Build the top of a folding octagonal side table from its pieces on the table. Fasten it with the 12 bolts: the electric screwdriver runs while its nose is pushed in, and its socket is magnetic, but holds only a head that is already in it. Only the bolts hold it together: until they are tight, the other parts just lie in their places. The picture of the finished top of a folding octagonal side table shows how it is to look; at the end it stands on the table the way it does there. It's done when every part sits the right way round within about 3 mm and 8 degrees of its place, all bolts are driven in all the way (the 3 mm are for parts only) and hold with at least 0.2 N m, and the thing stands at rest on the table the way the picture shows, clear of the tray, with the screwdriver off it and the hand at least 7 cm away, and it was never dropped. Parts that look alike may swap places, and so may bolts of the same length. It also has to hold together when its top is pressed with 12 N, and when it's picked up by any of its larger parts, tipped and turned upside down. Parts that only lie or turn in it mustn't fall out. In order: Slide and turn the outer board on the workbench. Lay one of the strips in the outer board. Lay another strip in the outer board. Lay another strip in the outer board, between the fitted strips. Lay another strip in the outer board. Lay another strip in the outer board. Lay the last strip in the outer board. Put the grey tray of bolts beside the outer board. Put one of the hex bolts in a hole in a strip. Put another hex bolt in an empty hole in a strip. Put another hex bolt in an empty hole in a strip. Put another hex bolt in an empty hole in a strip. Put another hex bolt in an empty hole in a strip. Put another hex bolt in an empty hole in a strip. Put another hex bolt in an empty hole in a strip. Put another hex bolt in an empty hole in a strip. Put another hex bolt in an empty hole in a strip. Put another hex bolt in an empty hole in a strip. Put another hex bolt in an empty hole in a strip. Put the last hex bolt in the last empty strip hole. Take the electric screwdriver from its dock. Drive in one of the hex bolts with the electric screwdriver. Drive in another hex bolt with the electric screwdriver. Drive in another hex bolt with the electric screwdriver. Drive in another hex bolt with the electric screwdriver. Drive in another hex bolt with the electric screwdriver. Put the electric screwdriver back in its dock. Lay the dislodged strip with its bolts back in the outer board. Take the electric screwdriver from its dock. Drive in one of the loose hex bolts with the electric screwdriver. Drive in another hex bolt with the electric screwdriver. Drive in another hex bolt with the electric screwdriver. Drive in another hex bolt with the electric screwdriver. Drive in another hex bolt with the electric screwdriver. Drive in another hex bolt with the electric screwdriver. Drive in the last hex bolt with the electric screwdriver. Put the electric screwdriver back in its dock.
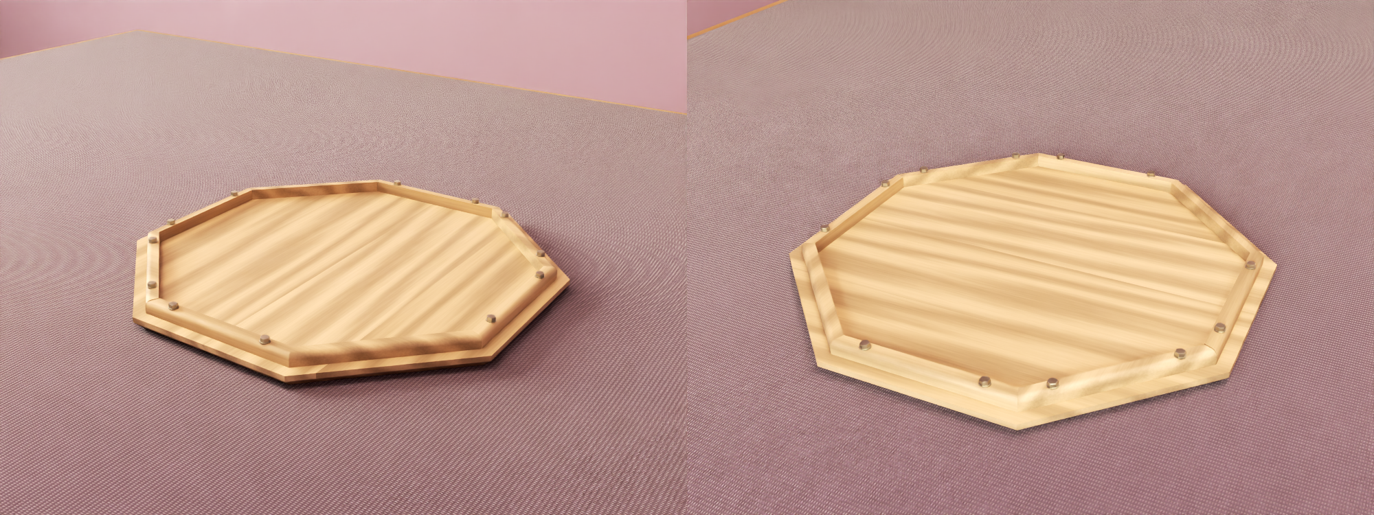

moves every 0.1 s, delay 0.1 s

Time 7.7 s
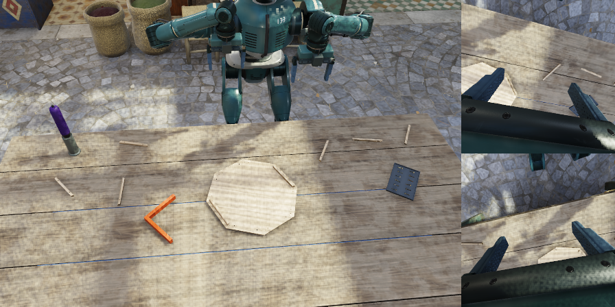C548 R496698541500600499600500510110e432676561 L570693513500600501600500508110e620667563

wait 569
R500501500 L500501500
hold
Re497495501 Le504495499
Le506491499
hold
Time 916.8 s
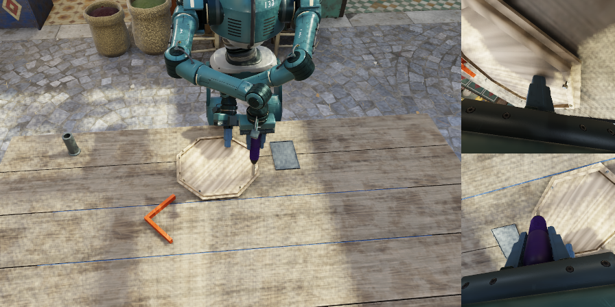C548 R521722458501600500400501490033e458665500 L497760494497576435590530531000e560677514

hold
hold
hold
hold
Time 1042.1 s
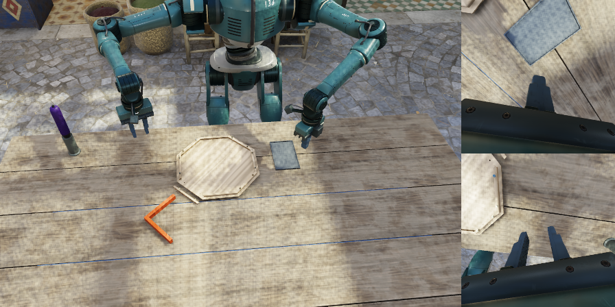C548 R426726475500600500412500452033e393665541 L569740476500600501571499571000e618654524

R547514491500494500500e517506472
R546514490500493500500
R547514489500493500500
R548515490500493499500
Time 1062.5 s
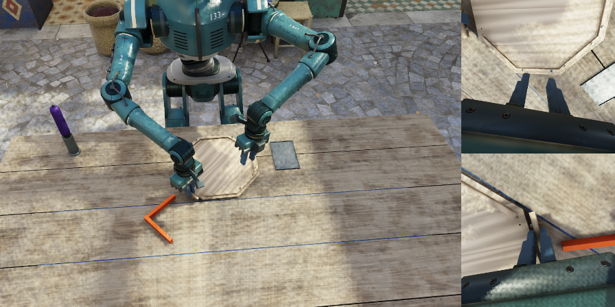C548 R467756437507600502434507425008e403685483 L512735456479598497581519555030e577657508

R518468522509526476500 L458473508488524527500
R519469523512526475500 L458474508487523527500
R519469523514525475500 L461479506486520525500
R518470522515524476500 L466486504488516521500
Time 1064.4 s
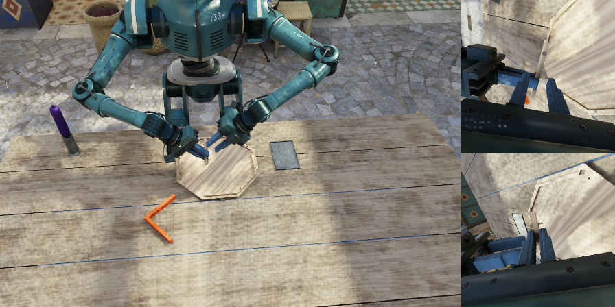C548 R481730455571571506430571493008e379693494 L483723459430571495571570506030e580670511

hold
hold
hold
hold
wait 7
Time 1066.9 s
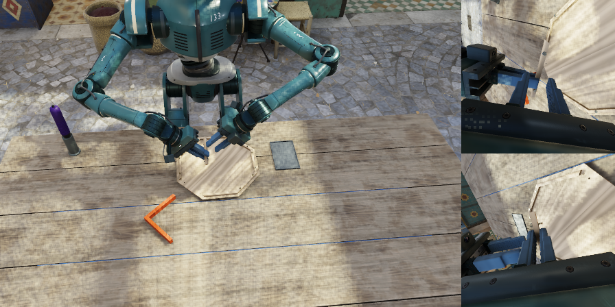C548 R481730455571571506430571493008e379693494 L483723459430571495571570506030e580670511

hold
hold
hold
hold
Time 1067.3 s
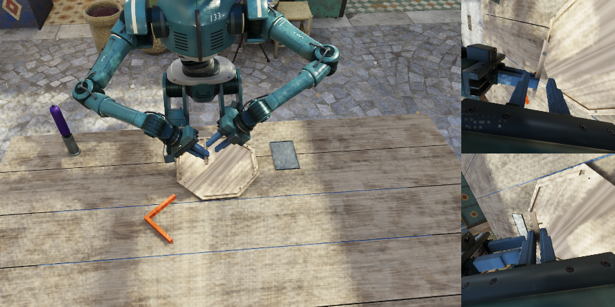C548 R481730455571571506430571493008e379693494 L483723459430571495571570506030e580670511

hold
hold
hold
hold
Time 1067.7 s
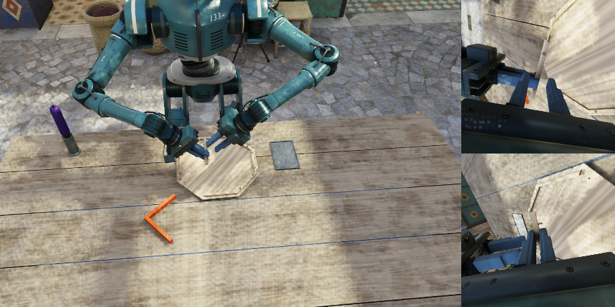C548 R481730455571571506430571493008e379693494 L483723459430571495571570506030e580670511

hold
hold
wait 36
L499500501500500500492
L497503504
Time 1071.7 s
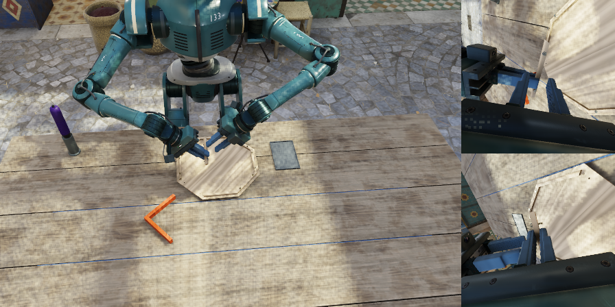C548 R481730455571571506430571493008e379693494 L483723459430571495571570506029e580670511

L494506506
L491510508500501501500
L489511508
L490511505
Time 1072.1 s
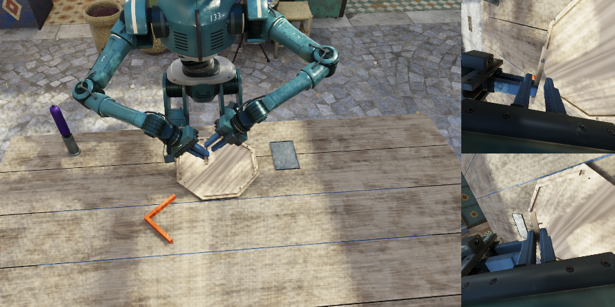C548 R481730455570571506430571493008e379693494 L479727462429570495570571505022e579671510

L492508502
hold
L499501500
L500500500500500500478
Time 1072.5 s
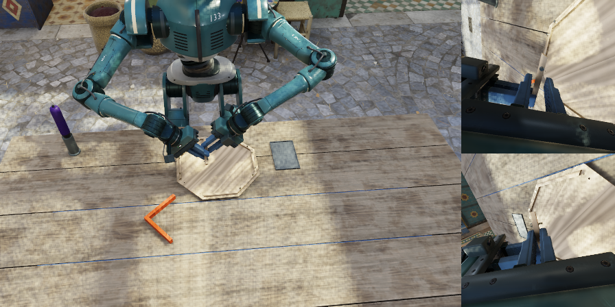C548 R481730455571571506430571493008e379693494 L478729463429570495570571505022e578672509

hold
hold
hold
hold
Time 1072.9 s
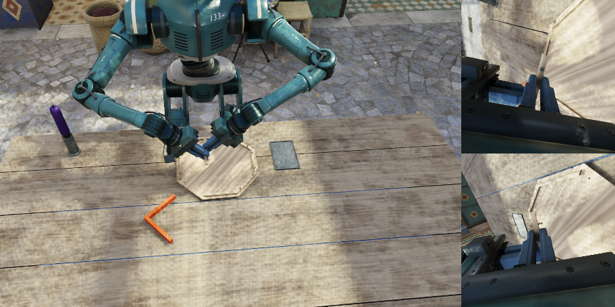C548 R481730455571571506430571493008e379693494 L478729463429570495570571505008e577672509

hold
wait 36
R500500500500500500522
hold
hold
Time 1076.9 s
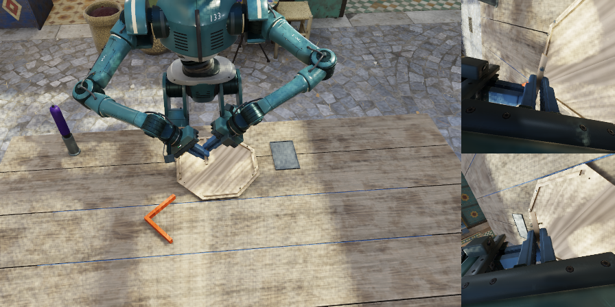C548 R481730455571571506430571493021e379693494 L478729463429570495570571505008e578672509

hold
hold
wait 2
R498497500 L503497500
R495493499 L506494500
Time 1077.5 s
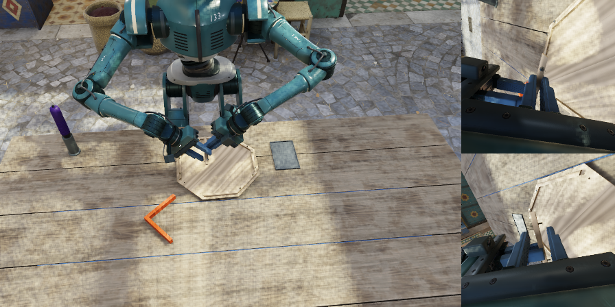C548 R481729455571571506430571493030e379693494 L478729463429570495570571505008e578672509

R488488498 L505494500
R480485497500500501500 L502498500500499499500
R470486494499500504500 L501501497503495495500
R463491492499500507500 L501503492508490489500
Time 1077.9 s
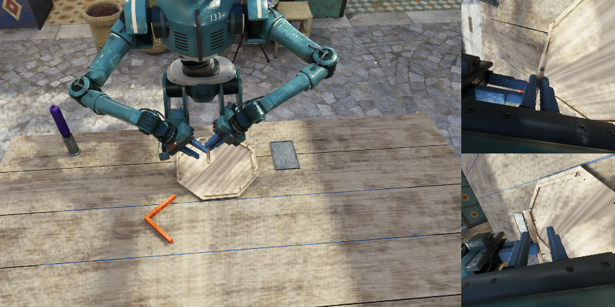C548 R473724453569572506428569493030e374689495 L480728462431572494572569508008e578670509

R456496489499500510500 L493511487512484483500
R451500487499500513500 L483522484515480478500
R449502485499499514500 L476529482515476475500e434478462
R450502485499500515500 L475531480513474474500
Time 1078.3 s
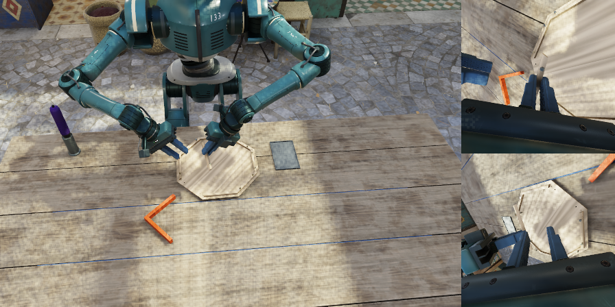C548 R456723449558582505419558492030e367683498 L476734457452588496581546536008e560661496

R450501485499500515500 L476531480511474474500
R449502486499500514500 L477531481509474475500
R448500485499500514500 L481530484506477479500
R448500486499500515500 L485529490504482484500
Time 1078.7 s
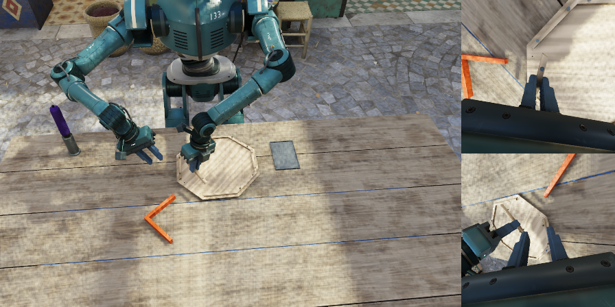C548 R431724442538593503408538491030e363677499 L465749449491600500569506572008e527663489

R450499485499500515500 L492525495502490491500
R450499485499500514500 L496521498
R449498485499500514500 L499515499500499499500
R450498485499500514500 L499509501
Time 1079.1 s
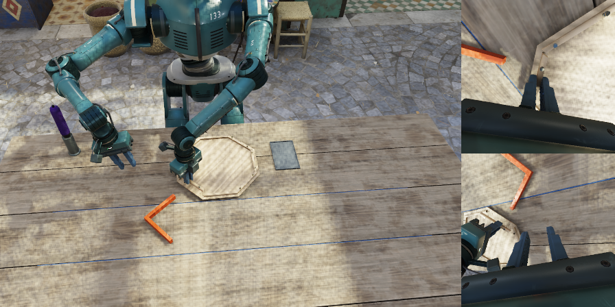C548 R410723436518598502402518490030e361673500 L463757447500600501562499578008e516671491

R455499487499500513500 L500504500
R462499489499500511500
R473499492499500508500
R483500495499500505500
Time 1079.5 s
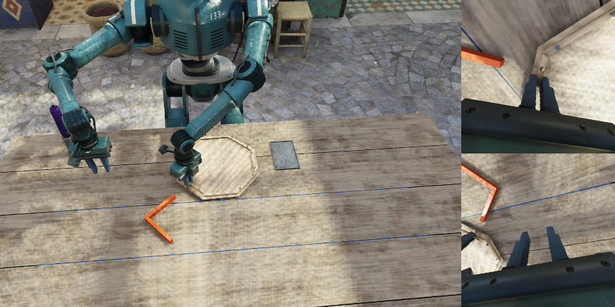C548 R394723431503600501401503490030e361670500 L463758447500600501562499578008e516671491

R492500497
R497500499
hold
hold
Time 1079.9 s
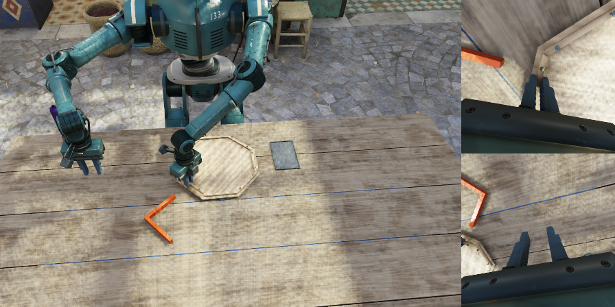C548 R391723431501600500400501490030e360670500 L463758447500600501562499578008e516671491

hold
hold
hold
hold
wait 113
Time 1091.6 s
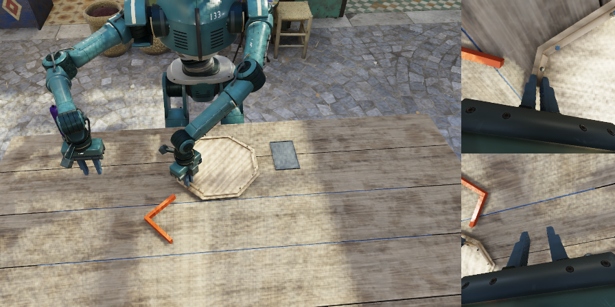C548 R391723431501600500400501490030e360670500 L463758447500600501562499578008e516671491

hold
hold
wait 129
L500501499500501500500
L500503499
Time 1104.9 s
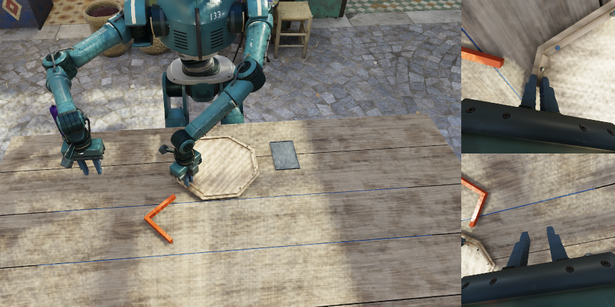C548 R391723431501600500400501490030e360670500 L463759447500600501563499578008e516672491

L499504499
L499504500
L500503500
L500503500
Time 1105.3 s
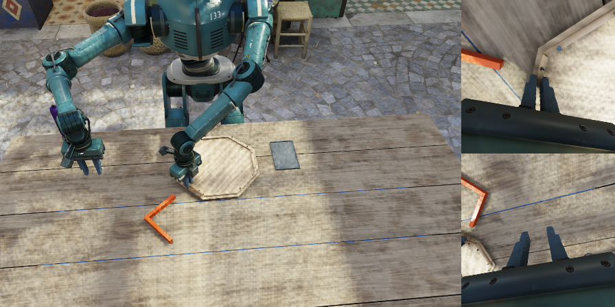C548 R391723431501600500400501490030e360670500 L463760447500600502563499578008e515673491

hold
L500502500
L501502501
hold
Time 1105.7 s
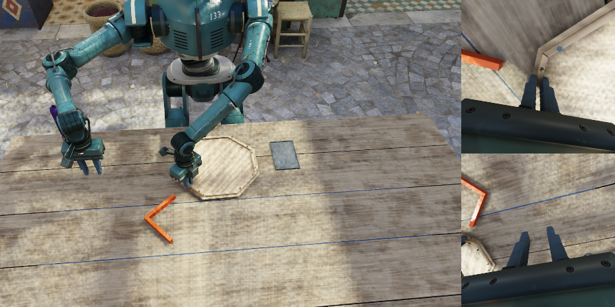C548 R391723431501600500400501490030e360670500 L463761447500600502563499578008e515673491

hold
L500501500
hold
L500502500
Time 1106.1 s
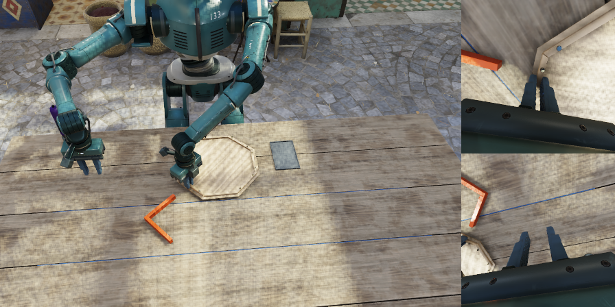C548 R391723431501600500400501490030e360670500 L463762447500600501563499578008e515674491

hold
L500502500
L500502500
L500503500
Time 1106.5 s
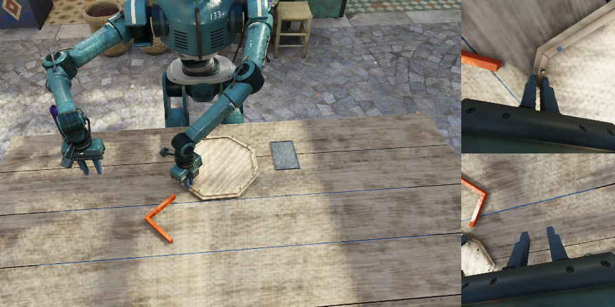C548 R391723431501600500400501490030e360670500 L463762447500600502563499578008e515674491

L500503500
L500503500
L500502500
L500501500
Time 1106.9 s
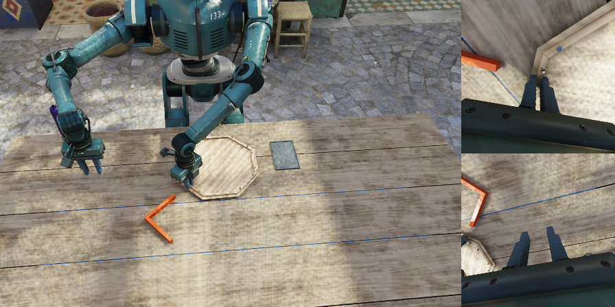C548 R391723431500600500400501490030e360670500 L463762447500600501563499578008e515674491

hold
hold
hold
hold
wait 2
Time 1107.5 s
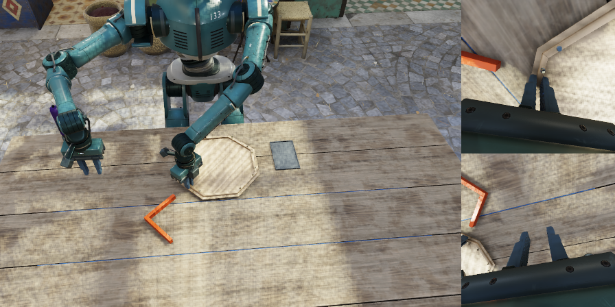C548 R391723431501600500400501490030e360670500 L463762447500600501563499578008e515674491

hold
hold
hold
hold
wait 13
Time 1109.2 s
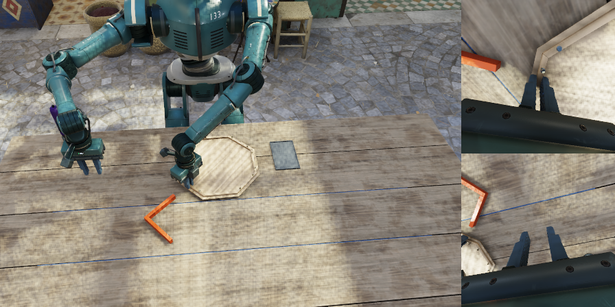C548 R391723431501600500400501490030e360670500 L463762447500600501563499578008e515674491

hold
hold
hold
hold
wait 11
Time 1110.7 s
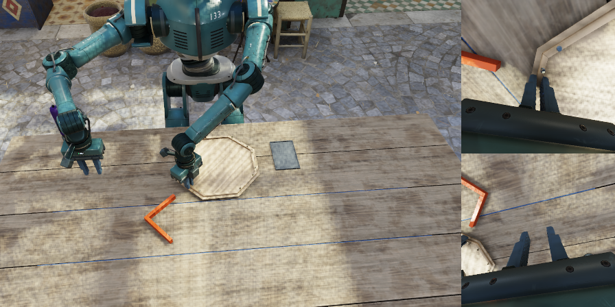C548 R391723431501600500400501490030e360670500 L463762447500600501563499578008e515674491

hold
hold
hold
hold
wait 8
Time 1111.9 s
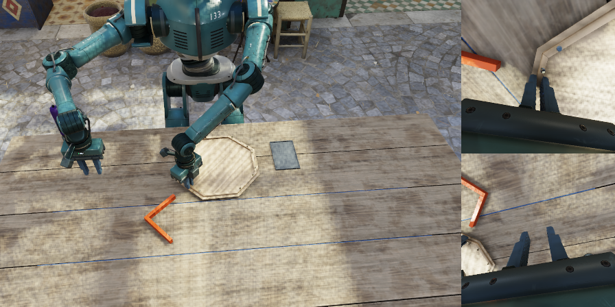C548 R391723431500600500400501490030e360670500 L463762447500600501563499578008e515674491

hold
hold
hold
hold
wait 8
